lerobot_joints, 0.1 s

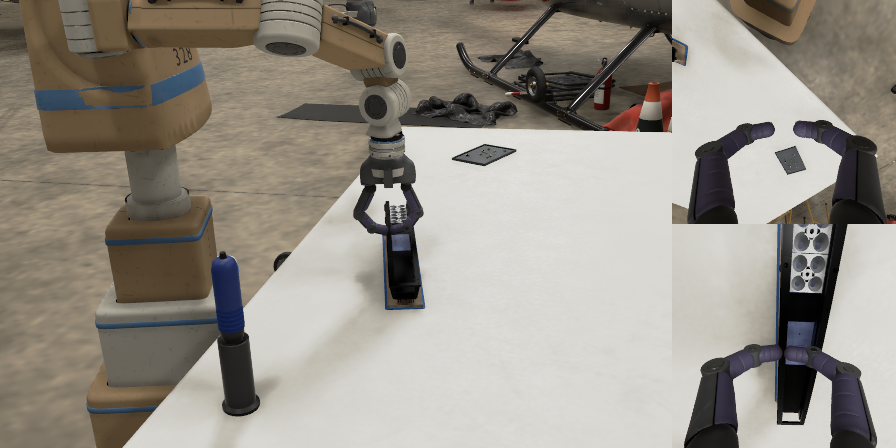R joints 93 20 -117 77 -62 8 152, 450 -216 59, 0 4 -100, 100 -5 0, 2, tips 0 -10 130, 0 8 130. L joints 125 23 -120 91 -74 30 91, 431 238 262, 0 0 -100, -44 90 0, 19, tips 0 18 129, 0 -17 131. Torso joints 497. Base. Camera 376 -1410 558, -1 93 -37, 100 -1 -6
{"right_j1.pos": 93.3, "right_j2.pos": 19.6, "right_j3.pos": -117.3, "right_j4.pos": 76.8, "right_j5.pos": -62.1, "right_j6.pos": 8.4, "right_j7.pos": 151.5, "right_grip.pos": 1, "right_thumb_x.pos": 0.0, "right_thumb_y.pos": -10.2, "right_thumb_z.pos": 130.2, "right_index_x.pos": 0.0, "right_index_y.pos": 8.0, "right_index_z.pos": 130.3, "left_j1.pos": 125.1, "left_j2.pos": 23.1, "left_j3.pos": -120.1, "left_j4.pos": 91.3, "left_j5.pos": -73.8, "left_j6.pos": 30.2, "left_j7.pos": 90.5, "left_grip.pos": 15, "left_thumb_x.pos": 0.0, "left_thumb_y.pos": 18.0, "left_thumb_z.pos": 129.5, "left_index_x.pos": 0.0, "left_index_y.pos": -17.5, "left_index_z.pos": 130.5, "t1.pos": 496.8, "forward.pos": 0.0, "left.pos": 0.0, "turn_left.pos": 0.0}

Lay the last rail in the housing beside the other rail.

{"right_j1.pos": 93.1, "right_j2.pos": 19.8, "right_j3.pos": -117.4, "right_j4.pos": 76.7, "right_j5.pos": -61.9, "right_j6.pos": 8.2, "right_j7.pos": 151.3, "right_grip.pos": 0, "right_thumb_x.pos": 0.0, "right_thumb_y.pos": -8.6, "right_thumb_z.pos": 129.2, "right_index_x.pos": 0.0, "right_index_y.pos": 5.1, "right_index_z.pos": 129.1, "left_j1.pos": 125.1, "left_j2.pos": 23.1, "left_j3.pos": -120.1, "left_j4.pos": 91.3, "left_j5.pos": -73.9, "left_j6.pos": 30.2, "left_j7.pos": 90.5, "left_grip.pos": 15, "left_thumb_x.pos": 0.0, "left_thumb_y.pos": 18.1, "left_thumb_z.pos": 129.5, "left_index_x.pos": 0.0, "left_index_y.pos": -17.6, "left_index_z.pos": 130.4, "t1.pos": 496.8, "forward.pos": 0.0, "left.pos": 0.0, "turn_left.pos": 0.0}
